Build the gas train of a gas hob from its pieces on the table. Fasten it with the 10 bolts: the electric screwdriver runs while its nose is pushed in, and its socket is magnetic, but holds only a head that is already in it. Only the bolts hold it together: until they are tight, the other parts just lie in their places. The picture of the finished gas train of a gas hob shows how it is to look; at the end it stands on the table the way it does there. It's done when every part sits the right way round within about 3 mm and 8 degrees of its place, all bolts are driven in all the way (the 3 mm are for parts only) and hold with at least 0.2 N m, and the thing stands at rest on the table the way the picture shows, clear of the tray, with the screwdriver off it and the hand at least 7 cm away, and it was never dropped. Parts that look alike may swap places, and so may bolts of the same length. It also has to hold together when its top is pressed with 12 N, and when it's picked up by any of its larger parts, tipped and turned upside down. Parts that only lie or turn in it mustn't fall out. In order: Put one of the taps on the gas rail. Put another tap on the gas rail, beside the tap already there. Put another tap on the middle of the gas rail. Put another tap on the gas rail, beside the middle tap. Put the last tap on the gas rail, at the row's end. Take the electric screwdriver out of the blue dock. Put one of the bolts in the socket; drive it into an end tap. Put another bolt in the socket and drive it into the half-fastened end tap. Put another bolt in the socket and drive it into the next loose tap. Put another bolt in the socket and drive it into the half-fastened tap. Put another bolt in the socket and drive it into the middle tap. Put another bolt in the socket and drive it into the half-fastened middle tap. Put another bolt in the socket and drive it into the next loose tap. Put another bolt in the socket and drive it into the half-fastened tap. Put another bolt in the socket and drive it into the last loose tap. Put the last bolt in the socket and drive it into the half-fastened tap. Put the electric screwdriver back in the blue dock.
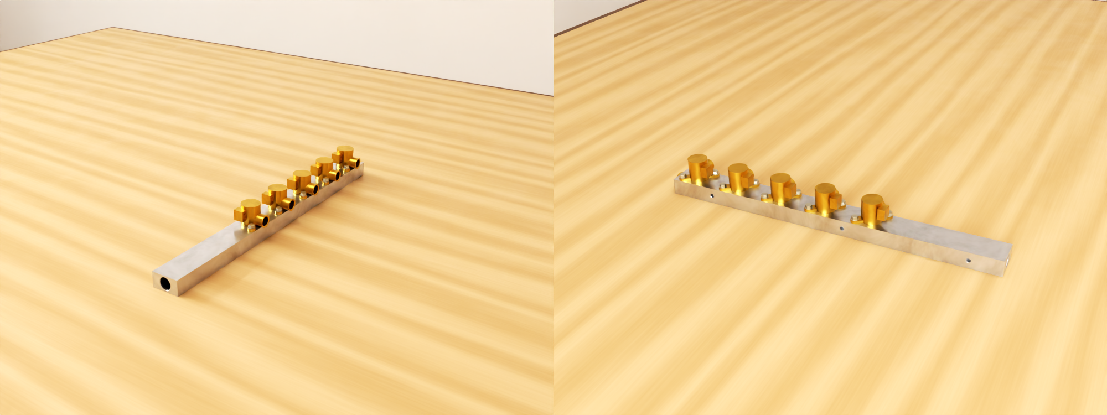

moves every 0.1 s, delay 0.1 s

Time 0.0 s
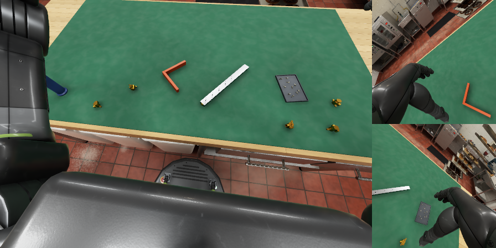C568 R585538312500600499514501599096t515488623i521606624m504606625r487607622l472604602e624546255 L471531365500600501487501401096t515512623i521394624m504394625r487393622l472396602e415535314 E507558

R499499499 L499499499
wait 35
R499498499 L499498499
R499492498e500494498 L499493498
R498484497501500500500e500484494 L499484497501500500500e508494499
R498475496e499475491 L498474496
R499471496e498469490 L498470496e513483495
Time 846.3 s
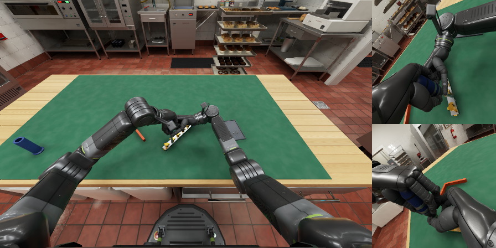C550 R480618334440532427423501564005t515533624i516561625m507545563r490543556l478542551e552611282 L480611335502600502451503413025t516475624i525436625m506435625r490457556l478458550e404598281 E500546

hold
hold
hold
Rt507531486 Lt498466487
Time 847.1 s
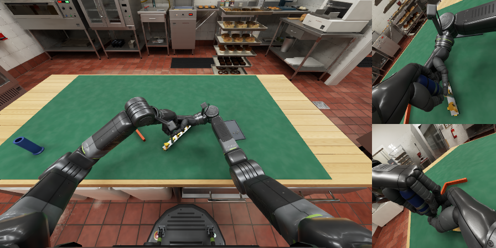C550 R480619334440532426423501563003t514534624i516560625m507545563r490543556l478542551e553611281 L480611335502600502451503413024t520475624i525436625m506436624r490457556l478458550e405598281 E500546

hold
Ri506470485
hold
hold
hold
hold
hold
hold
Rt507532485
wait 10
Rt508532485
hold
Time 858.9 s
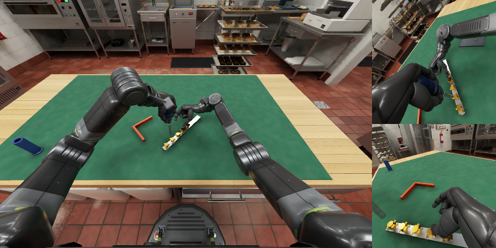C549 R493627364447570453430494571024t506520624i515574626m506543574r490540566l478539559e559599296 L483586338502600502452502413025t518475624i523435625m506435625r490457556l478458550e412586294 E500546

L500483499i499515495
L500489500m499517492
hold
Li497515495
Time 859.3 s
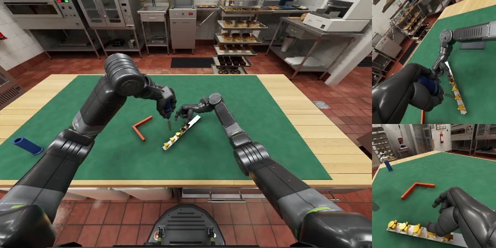C549 R493627364447570453430494571023t514520624i515574626m506543574r490540566l478539559e559599297 L483582338502600502452502413024t518475624i525436625m505435625r490457556l478458550e413583296 E500546

hold
hold
L501498499
hold
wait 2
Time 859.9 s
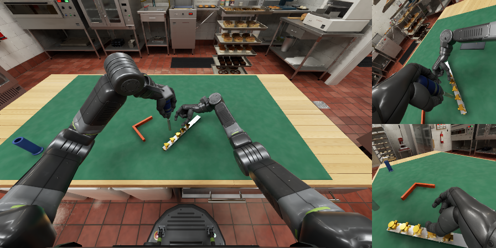C549 R493627364447570453430494571023t514520624i515574626m506543574r490540566l478539559e559599297 L483582338501600502452502413025t518475624i524436625m505435625r490457556l478458550e414583296 E500546

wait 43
Rt500499500i499502500
Rt500491501i499510501
Rt500480501i499522500
Rt500472499i500527498
Rt501476498i501521497
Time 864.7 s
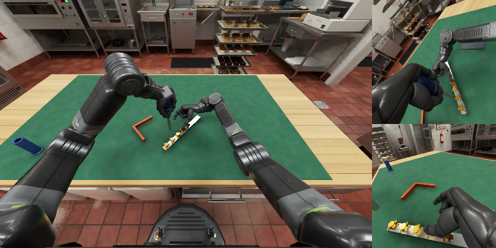C549 R493627364447570453430494571052t514502626i514595626m506543574r490540566l478539559e559599297 L483582338501600502452502413025t518475624i524436625m505435625r490457556l478458550e414583296 E500546

hold
hold
hold
hold
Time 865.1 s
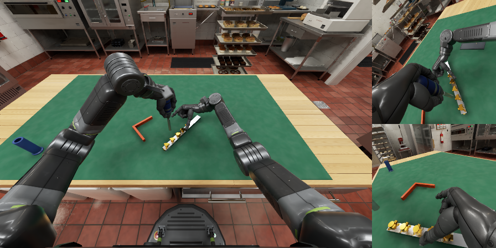C549 R493627364447570453430494571071t515488623i515605624m506543574r490540566l478539559e559599297 L483582338501600502452502413025t518475624i524436625m505435625r490457556l478458550e414583296 E500546

hold
hold
Lm501517491
hold
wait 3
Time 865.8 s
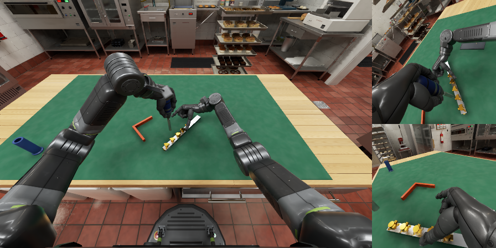C549 R493627364447570453430494571072t515488623i515605624m506543574r490540566l478539559e559599297 L483582338501600502452502413025t518475624i524436625m507435625r490457556l478458550e414583296 E500546

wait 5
Lt501466488
hold
hold
Lt502466487
hold
hold
hold
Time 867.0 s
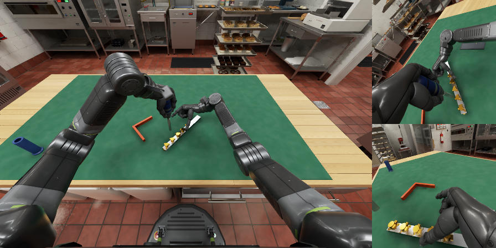C549 R493627364447570453430494571072t515488623i515605624m506543574r490540566l478539559e559599297 L483582338501600502452502413025t519475625i524436625m507435625r490457556l478458550e414583296 E500546

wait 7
Lt502466487
hold
hold
hold
hold
R503499499501499500500t500510501i500496501
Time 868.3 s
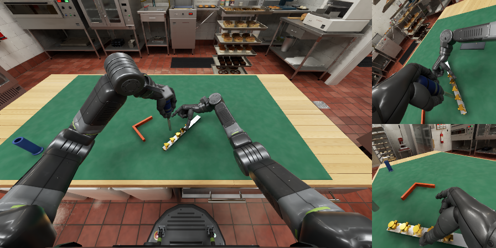C549 R493627364447570453430494571072t515488623i515605624m506543574r490540566l478539559e559599297 L483582338501600502452502413025t519475625i524436625m507435625r490457556l478458550e414583296 E500546

R508499499502498499500t500515501i500490501
R516499499504497498500t500515498i500487501
R525500498506495497500t500512493i500486495 Lm498518492
R534501497509493495500t500513485i499487488
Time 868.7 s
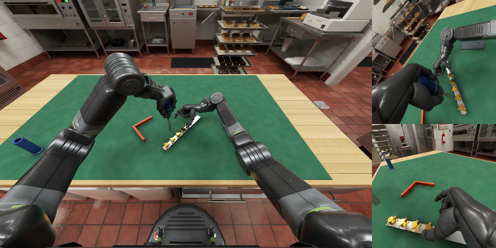C549 R497627364449573454427493568050t515504623i515593625m506544574r490540566l478539559e561599297 L483582338502600502452502413025t519475625i524436625m507435625r490457556l478458550e414583296 E500546

R540501495511491494500t500510485i500487483
R546501494512490493500t501510489i501490487 Lm500517492
R549500493512489493500t502512495i502490494
R551500494513489493500i501490499
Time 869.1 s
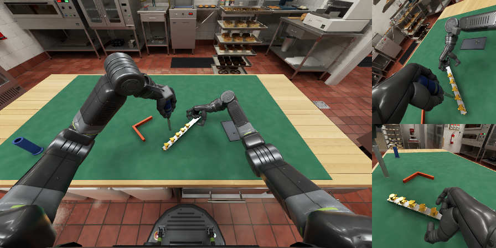C549 R515629363461583460419490557027t516518607i516576608m506544574r490540566l478539559e569599295 L483582338502600502452502413025t519475625i524436625m505436625r490457556l478458550e413583296 E500546

R549502494513489493500t501510500i502488500
R549503495512489493500i501488500
R549502495512489492500t500504500i501495500
R550502495513489492500t500504500i500495500
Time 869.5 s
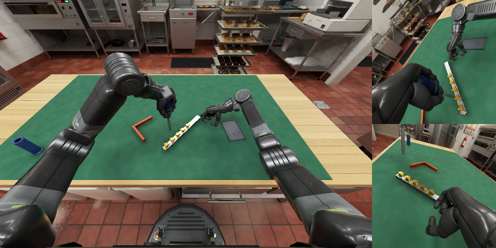C550 R531628358475592471410489542009t518529607i518562608m506543574r490540566l478539559e576597289 L479580334501600502451502413025t519475625i524436625m505436625r490457556l478458550e409581293 E500546

R548502494513489493500i500499500e528495491 Lt501466487
R547503494512490493500t500499499i501494498m500500499r500501499
R548502493512490493500t500506496i502489495m500500497r500500497l501500498
R545504494511490493500t501513493i503484491m500500497
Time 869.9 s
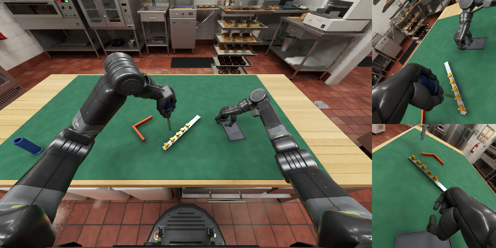C550 R554630356489599488404493525003t517532605i519556606m506543573r490540565l479539559e590595284 L480580334501600502451502413025t519475625i524436625m505436625r490457556l478458550e409581293 E500546

R540507495510491494500t502515492i503487492m500500497r500500497l501500497
R529511497508493495500t500496503i498509504m500500502r500500502l500500502
R521513497506495496500t500497503i498509505r500500502l500500502
R512512498
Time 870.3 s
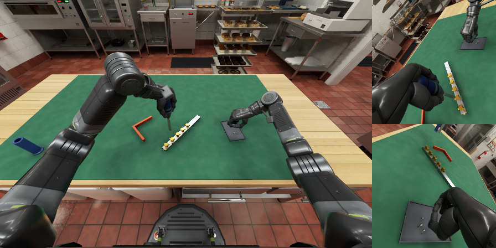C550 R568634356497600499401497514000t518536605i519556606m506543573r490540565l479539559e596594281 L479580334501600502451502413025t519475625i524436625m505436625r490457556l478458550e409581293 E500546

R504510498501499499500t499498502m500500502r500500501l500500501
R499507499t500499501 Lt500466487
hold
hold
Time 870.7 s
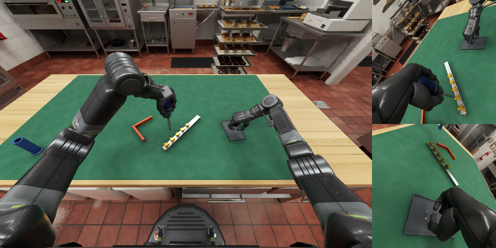C550 R569638356498600500401498513002t518535606i518559608m506543574r490540566l479539559e595595280 L479580334501600502451502413025t519475625i524436625m505436625r490457556l478458550e409581293 E500546

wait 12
Lt500466487
hold
hold
hold
hold
hold
hold
hold
hold
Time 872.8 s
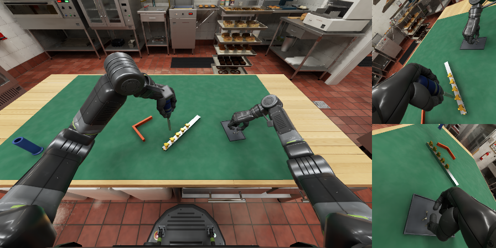C550 R569638356498600500401498513002t518535606i518559608m506543575r490540566l479539560e595595280 L479580334501600502451502413025t518475625i524436625m505435625r490457556l478458550e409581293 E500546

hold
hold
Lt500466487
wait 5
R499499498t500501499i500498499
R497501495t500507497i501493497m500500498r500501498l500500499
R494503491501500500500t501512494i502489494m500500497r500500497l500500497
R491506488t502516491i503486491m500500497r500500497l501500497
R492508488t502514492i503488492m500500497r500500497
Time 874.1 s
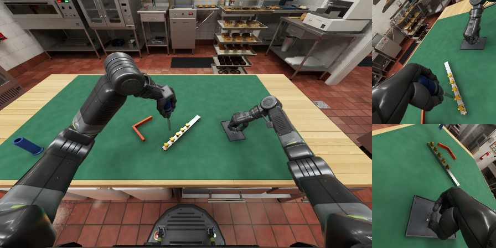C550 R567639354498600501401498513000t518541604i519552605m506543572r490540564l479539558e596597277 L479580334501600502451502413025t518475625i524436625m505435625r490457556l478458550e409581293 E500546

R494510493i502489494m500500497r500500497l501501498
R497509498t502514492i502488493m500500497r500500497l500500498
R499506501t502514491i503487492m500500497r500500497l500500498
R500502504t502515491i502486492m500500497r500500497l500500498
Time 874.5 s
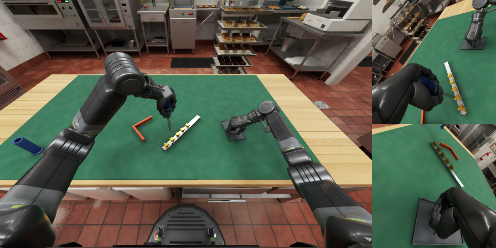C550 R565643352498600501401498513000t518542605i520552606m506543569r490540560l479539555e596599276 L479580335501600502451502413025t518475625i524436625m505435625r490457556l478458550e409581293 E500546

R499499506t502515490m500500497l500501498
R498498507i503486491m500500497r500501498l500501498
R500498507t503516489i503485490l500501498
R501499507m500501498
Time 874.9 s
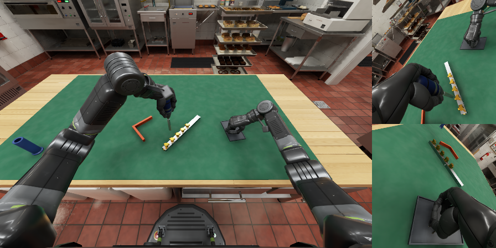C550 R565643354498600501401498513000t518542605i520552606m507543565r491541558l479540552e594598278 L479580334501600502451502413025t518475625i524436625m505435625r490457556l478458550e409581293 E500546

R502499507r499501499l500501499
R503499506t503517489m500501499
R504498505m500501499r499501499
R505498504r500502499
